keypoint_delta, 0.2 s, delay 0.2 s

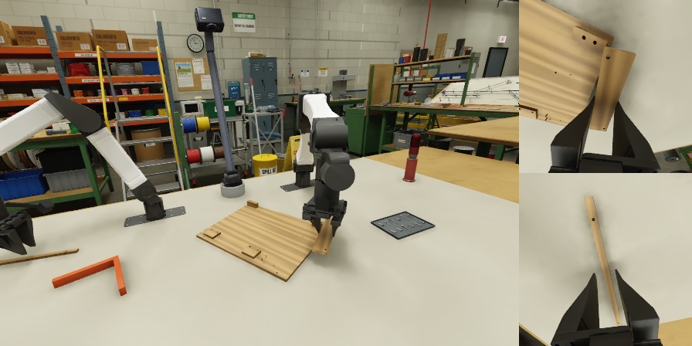R -634 361 529, 0 100 0, 22 0 -98, 32. L 157 350 529, -7 99 -14, 90 0 -44, 34. Camera 1161, -2 33 94, 100 5 0

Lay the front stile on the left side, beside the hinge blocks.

R500500500500500500500500500 L419515490482500503506499505
